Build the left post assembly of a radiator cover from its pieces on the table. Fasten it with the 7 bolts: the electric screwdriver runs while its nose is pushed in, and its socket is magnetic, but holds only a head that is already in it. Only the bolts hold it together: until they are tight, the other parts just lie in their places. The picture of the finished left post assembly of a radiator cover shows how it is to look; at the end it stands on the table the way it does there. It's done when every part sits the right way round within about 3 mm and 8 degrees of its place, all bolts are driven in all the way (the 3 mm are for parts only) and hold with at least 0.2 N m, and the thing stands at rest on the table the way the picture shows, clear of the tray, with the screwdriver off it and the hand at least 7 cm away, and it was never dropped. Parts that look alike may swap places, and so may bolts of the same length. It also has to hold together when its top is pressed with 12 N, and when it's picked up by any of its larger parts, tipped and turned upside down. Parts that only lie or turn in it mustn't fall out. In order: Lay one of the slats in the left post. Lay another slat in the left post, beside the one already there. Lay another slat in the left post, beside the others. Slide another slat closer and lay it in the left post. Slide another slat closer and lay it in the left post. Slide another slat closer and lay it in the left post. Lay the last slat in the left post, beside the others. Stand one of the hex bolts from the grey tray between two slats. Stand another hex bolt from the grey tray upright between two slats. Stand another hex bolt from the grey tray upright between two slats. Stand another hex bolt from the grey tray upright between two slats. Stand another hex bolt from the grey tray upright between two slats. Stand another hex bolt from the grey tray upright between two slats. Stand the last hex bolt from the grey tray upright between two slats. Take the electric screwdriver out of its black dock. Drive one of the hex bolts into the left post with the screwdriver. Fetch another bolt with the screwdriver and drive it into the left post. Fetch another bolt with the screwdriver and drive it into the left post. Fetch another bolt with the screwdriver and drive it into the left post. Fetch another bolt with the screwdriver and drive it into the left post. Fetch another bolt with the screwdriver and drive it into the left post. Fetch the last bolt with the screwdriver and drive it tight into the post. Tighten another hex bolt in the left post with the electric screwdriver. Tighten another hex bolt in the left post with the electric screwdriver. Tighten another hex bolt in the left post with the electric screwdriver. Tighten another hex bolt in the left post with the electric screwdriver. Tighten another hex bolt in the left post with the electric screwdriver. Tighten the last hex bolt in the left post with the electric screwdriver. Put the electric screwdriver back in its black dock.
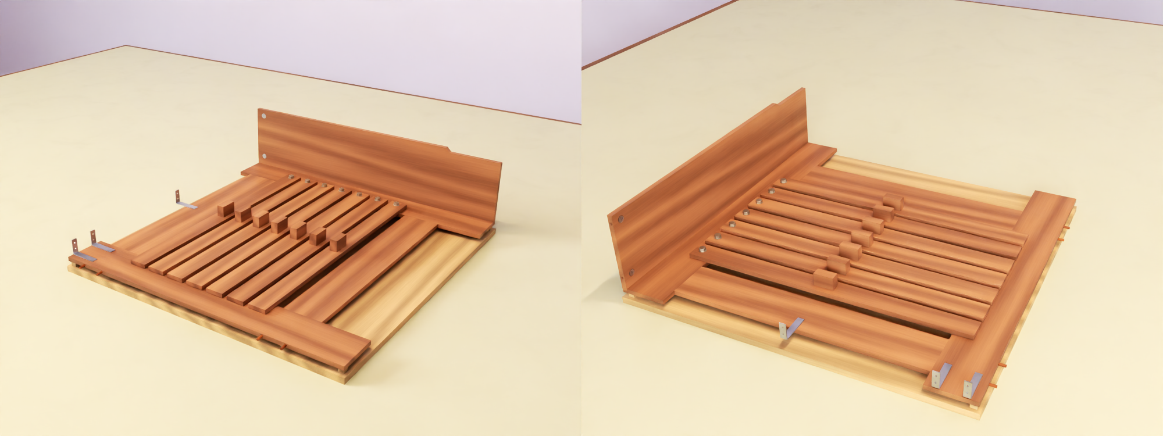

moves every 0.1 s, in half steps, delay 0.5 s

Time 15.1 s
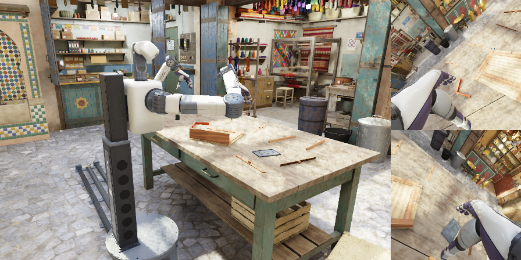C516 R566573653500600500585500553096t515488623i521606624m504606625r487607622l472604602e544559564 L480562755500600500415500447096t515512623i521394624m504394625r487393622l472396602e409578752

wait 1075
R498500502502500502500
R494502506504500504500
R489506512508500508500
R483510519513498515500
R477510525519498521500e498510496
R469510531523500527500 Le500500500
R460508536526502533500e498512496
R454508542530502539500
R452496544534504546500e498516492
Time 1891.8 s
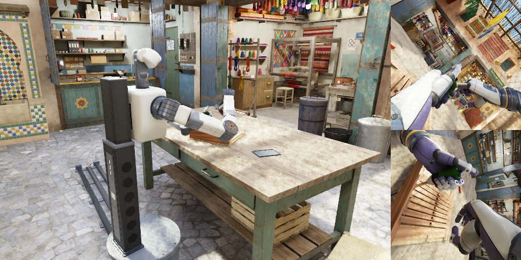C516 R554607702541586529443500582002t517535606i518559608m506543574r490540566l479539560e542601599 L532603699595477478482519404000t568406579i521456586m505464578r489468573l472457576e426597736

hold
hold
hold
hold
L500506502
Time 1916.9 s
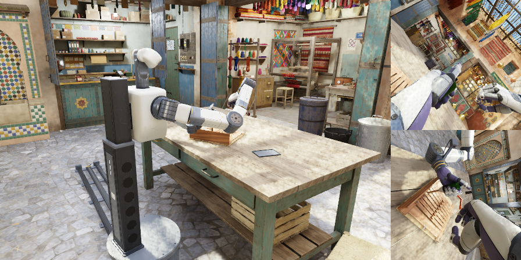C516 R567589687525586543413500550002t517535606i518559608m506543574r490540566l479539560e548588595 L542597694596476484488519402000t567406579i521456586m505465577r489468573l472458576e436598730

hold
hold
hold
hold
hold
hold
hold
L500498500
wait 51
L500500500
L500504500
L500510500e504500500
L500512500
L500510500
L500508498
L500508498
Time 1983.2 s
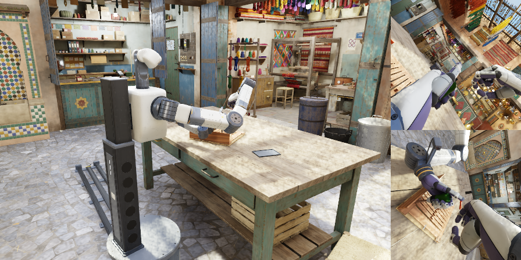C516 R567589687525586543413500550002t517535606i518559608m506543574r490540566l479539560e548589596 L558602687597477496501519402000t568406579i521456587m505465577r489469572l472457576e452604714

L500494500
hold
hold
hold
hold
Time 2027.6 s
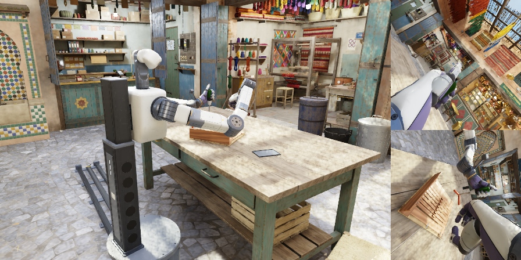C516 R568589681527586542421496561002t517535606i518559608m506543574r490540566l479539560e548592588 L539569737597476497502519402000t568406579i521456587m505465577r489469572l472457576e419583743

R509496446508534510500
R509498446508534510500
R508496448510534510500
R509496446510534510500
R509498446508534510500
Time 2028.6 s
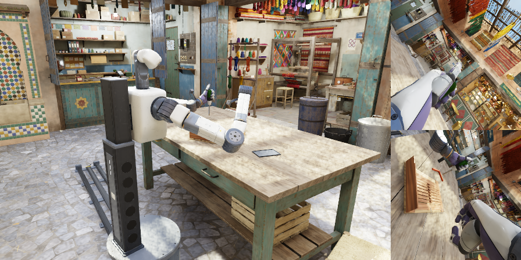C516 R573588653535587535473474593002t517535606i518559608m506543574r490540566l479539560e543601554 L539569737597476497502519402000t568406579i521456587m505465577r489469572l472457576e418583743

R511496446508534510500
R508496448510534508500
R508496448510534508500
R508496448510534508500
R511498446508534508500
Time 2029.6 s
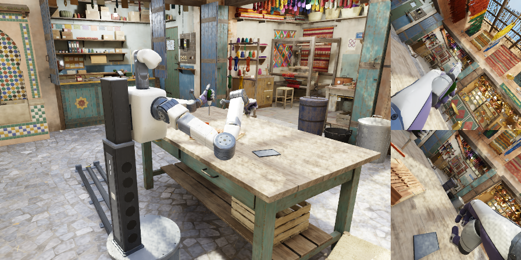C516 R578586625539588526536459584002t517535606i518559608m506543574r490540566l479539560e530597526 L539569737597476497502519402000t568406579i521456586m505465577r489469572l472457576e418583743

R510498448508534508500
R508498450508532508500
R508496458508528508500
R508498464506522506500
R505498474502516504500
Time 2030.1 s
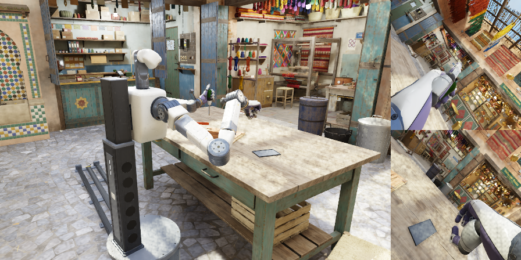C516 R581586611539589522562456565002t517535606i518559608m506543574r490540566l479539560e524603523 L539569737597476497502519402000t568406579i521456587m505465577r489469572l472457576e418583743

R503500484502510502500
R500498492500506502500
R500500498500502500500
hold
hold
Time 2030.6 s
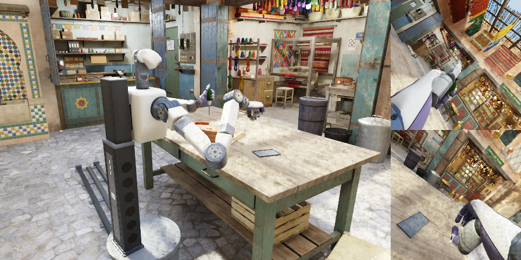C516 R583585599538590519580457543002t517535606i518559608m506543574r490540566l479539560e521608523 L539569737597476497502519402000t568406579i521456586m505465577r489469572l472457576e419583743

hold
hold
B501501501
B501508504
B502518508
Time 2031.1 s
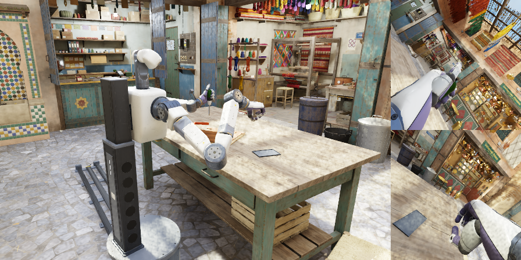C516 R584585597538591518582458538002t517535606i518559608m506543574r490540566l479539560e521608523 L539569737597476497502519402000t568406579i521456586m505465577r489469572l472457576e419583743

B505529513
B506539518
B508548522
B510554525
B512560527
R498498500 B514563529
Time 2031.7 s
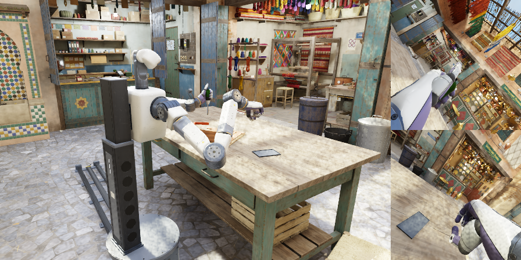C516 R582585603538591519582458540002t517535606i518559608m506543574r490540566l479539560e520608527 L534568742597476499504520402000t568406579i521456586m505465577r489469572l472457576e415583746

B515565530
B517565531
B519562530
B519558528
B518553526
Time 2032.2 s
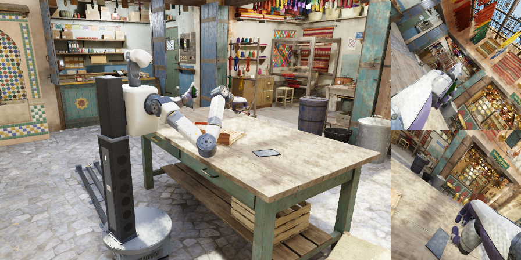C516 R568585638536591521578458546002t517535606i518559608m506543574r490540566l479539560e513608559 L510569773597476507512519403000t568406579i521456586m505465577r489469572l472457576e390583768

B517547523
B515539519
B512530515
B509520510
B505510505
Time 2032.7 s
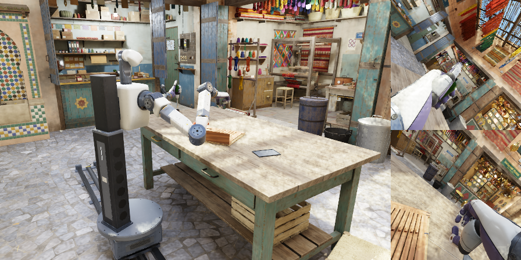C516 R546585692534591525572458555002t517535606i518559608m506543574r490540566l479539560e502608602 L472569819595476518523519405000t568406579i521456586m505465577r489469572l472457576e356583796

hold
hold
hold
hold
hold
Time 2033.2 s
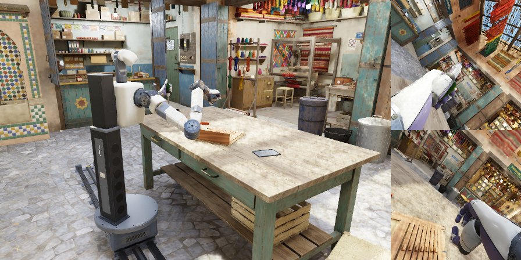C516 R535585717532591527568458560002t517535606i518559608m506543574r490540566l479539560e495608627 L453569839594476524529519406000t568406579i521456586m505465577r489469572l472457576e336583812

hold
hold
hold
hold
hold
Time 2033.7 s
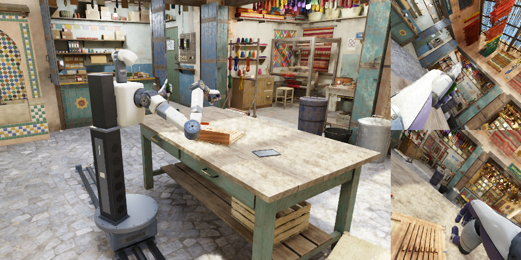C516 R535585717532591528568458559002t517535606i518559608m506543574r490540566l479539560e495608628 L453569839594476524529519406000t568406579i521456586m505465577r489469572l472457576e336583812

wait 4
L502498502
L509498514500494502500
L523498531500488502500
L539500554500482500500
L551504573500476500500e578502492
L554504581500472502500
L554502581500472502500
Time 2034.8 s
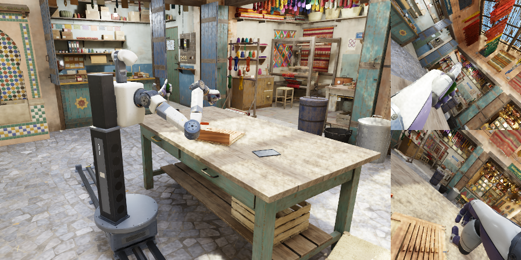C516 R535585717532591528568458559002t517535606i518559608m506543574r490540566l479539560e494608628 L453569839594476524529519406000t568406579i521456586m505465577r489469572l472457576e336583812

L545514564498476502500e585522472
L532530546498482502500
L515538523
L506530508500496500500m500499494
L500518500
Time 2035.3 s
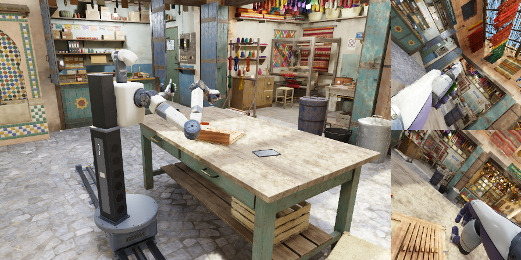C516 R535585717532591527568458559002t517535606i518559608m506543574r490540566l479539560e495608628 L463569855589476539544520412000t568406579i521456586m505465577r489469572l472457576e352584810

hold
hold
hold
hold
hold
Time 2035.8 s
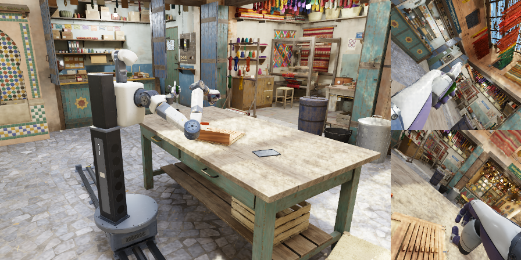C516 R535585717532591527568458560002t517535606i518559608m506543574r490540566l479539560e494608628 L470576866583476550555519419000t567406579i521456586m505465577r489469572l472457576e366589805

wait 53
L500500500
L500514498
L502530496498500500500
L502544494
L500548496e506518492
L500552496
L500550498
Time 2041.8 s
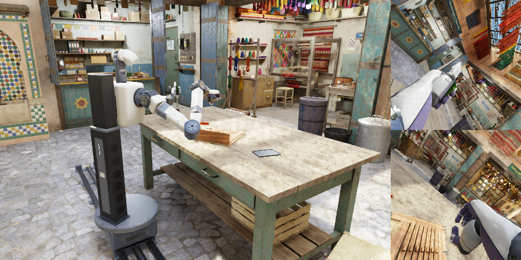C516 R535585717532591528568458559002t517535606i518559608m506543574r490540566l479539560e494608628 L470577866583476551555519419000t567406579i521456586m505465577r489469572l472457576e366590805

L502552500498500502500
L502550500e513518489
L502540498
L500528498
L498514500
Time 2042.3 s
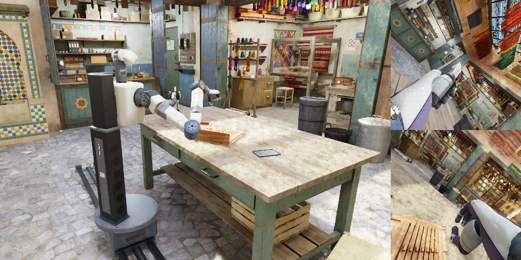C516 R535585717532591527568458559002t517535606i518559608m506543574r490540566l479539560e494608628 L470589865583476551555518419000t567406579i521456586m505465577r489469572l472457576e368594803

L500504500
hold
hold
hold
hold
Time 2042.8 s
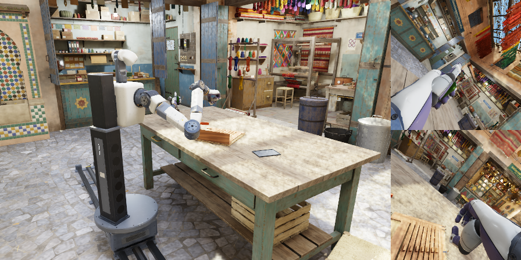C516 R535585717532591527568458559002t517535606i518559608m506543574r490540566l479539560e494608628 L470600865583477551555518419000t567406579i521456586m505465577r489469572l472457576e370599800

hold
L500504500
L498508500
L498510498
L498508498
L500508498
L500508500
L500508500
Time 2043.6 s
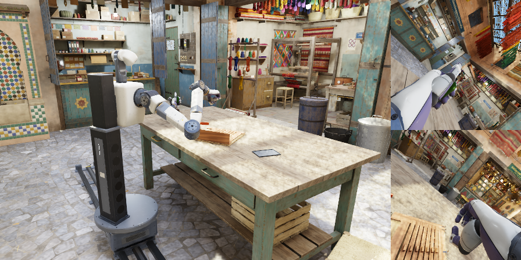C516 R535585717532591528568458559002t517535606i518559608m506543574r490540566l479539560e494608628 L470601865583477551555518419000t567406579i521456586m505465577r489469572l472457576e370600799

L500506500
L500504498
L500502500
hold
hold
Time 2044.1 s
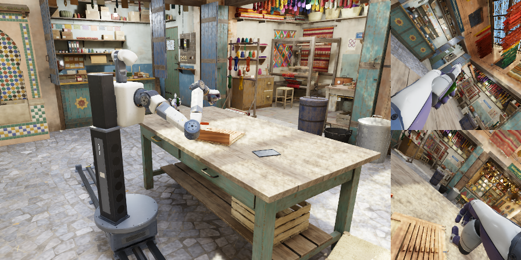C516 R535585717532591528568458559002t517535606i518559608m506543574r490540566l479539560e494608628 L470603865583477551555518419000t567406579i521456586m505465577r489469572l472457576e370601799

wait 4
L500500500502500500500i500500498m500498498r500498499l500499500
Li500490508m500487516r499487516l500495505
L500500498i501476515m500466528r498466530l498480513
Li501471515m500455530r498459527l497476513
Li502472510m500469516r498468516l497483508
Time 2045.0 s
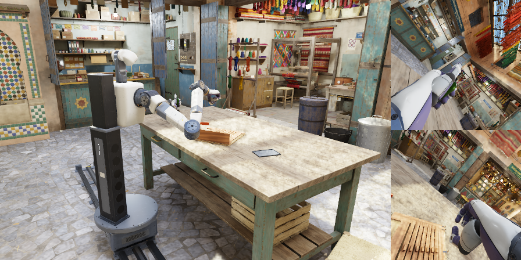C516 R535585717532591528568458559002t517535606i518559608m506543574r490540566l479539560e494608628 L470605865583477551555518419000t567406579i521456586m505465577r489469572l472457576e371602798

Li501484504m500485506r499484506l498493502
Lm500492502r500493502l499497500
Li500499500
Lr500498500
hold
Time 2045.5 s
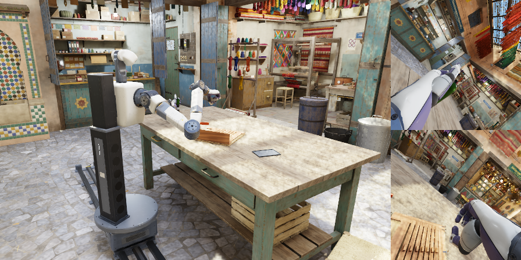C516 R535585717532591528568458559002t517535606i518559608m506543574r490540566l479539560e494608628 L470605864583476551555519419000t565404580i522430603m505428608r487433602l470437590e371602798

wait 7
Li500496503m500499501
Lt502502502i503477508m500485507r499494504l500498501
Lt503505504i507454503m500458507r497473509l497487507
Lt505506504i510448489m501442495r493447500l491466507
Lt504505503i508463482m501447479r492447490l486455495
Li504483486m501470479r494461479l487464487
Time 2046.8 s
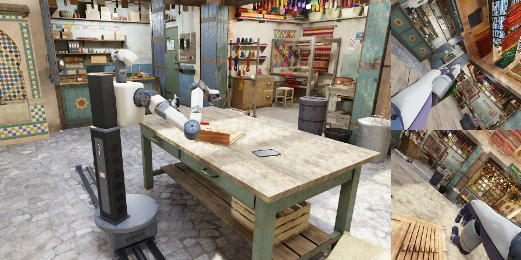C516 R535585717532591528568458559002t517535606i518559608m506543574r490540566l479539560e494608628 L470605864583477551555519419000t564404580i523419605m505416611r487422606l468432591e371602798

Lt500502502i501493493m500488488l492481486
Lt499501502i501496496m500496496r499492492
Lt499501502l498496495
hold
hold
